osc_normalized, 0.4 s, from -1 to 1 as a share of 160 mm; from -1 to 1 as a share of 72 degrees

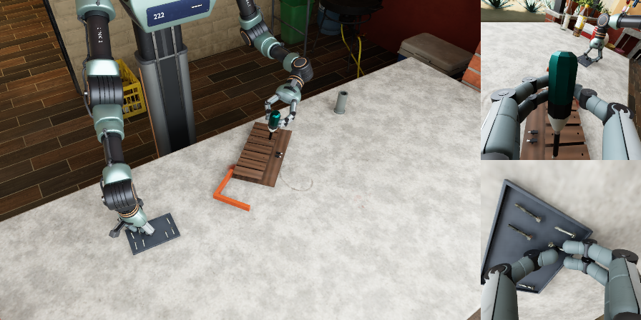R 526 -394 4, -19 11 -98, -87 -48 12, 6, tips 0 -12 130, 12 11 131, -12 11 131. L 489 144 179, 44 -84 -32, -82 -52 23, 27, tips 0 23 145, 12 -21 147, -12 -22 146. Base. Camera 1252 -496 964, -59 39 -70, 55 84 0

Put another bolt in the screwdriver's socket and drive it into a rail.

[-0.002, 0.000, -0.005, 0.000, 0.000, 0.000, 0.98, 0.000, 0.027, -0.001, 0.000, -0.029, -0.001, 0.000, -0.028, 0.002, 0.000, 0.000, 0.000, 0.000, 0.000, 0.000, 0.81, 0.000, 0.000, 0.000, 0.000, 0.000, 0.000, 0.000, 0.000, 0.000, 0.000, 0.000, 0.000]
